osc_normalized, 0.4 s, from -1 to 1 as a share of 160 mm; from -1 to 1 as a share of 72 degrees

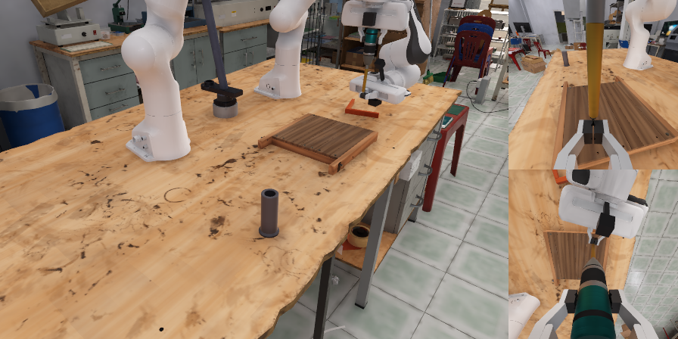R 506 127 329, 1 0 -100, 100 0 1, 35. L 511 136 143, -26 -96 -9, -97 26 0, 2. Camera 935 -1072 560, -51 70 -50, 80 59 0

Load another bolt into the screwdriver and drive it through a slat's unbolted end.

[0.000, 0.000, 0.000, 0.000, 0.000, 0.000, 0.99, -0.016, 0.006, 0.011, 0.000, 0.000, 0.000, 0.93]
